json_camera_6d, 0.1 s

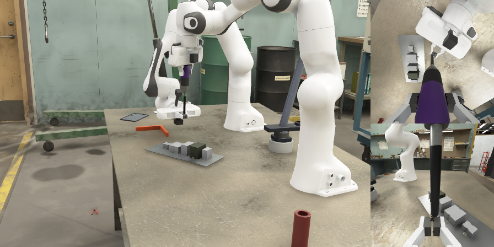R -5 -32 1800, 40 25 -88, -92 10 -39, 3. L 2 -217 1733, -2 96 28, 58 -22 79, 37. Camera 1346, 1 -96 -27
{"right": {"position": [-0.005, -0.032, 1.800], "rotation": [0.013, -0.962, -0.272, -0.916, 0.098, -0.390], "gripper": 0.003}, "left": {"position": [0.002, -0.217, 1.733], "rotation": [-0.815, -0.181, 0.550, 0.579, -0.219, 0.786], "gripper": 0.037}}

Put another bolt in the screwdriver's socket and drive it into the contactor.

{"right": {"position": [-0.005, -0.033, 1.799], "rotation": [0.013, -0.963, -0.270, -0.916, 0.097, -0.390], "gripper": 0.006}, "left": {"position": [0.002, -0.214, 1.732], "rotation": [-0.815, -0.182, 0.550, 0.579, -0.218, 0.786], "gripper": 0.000}}
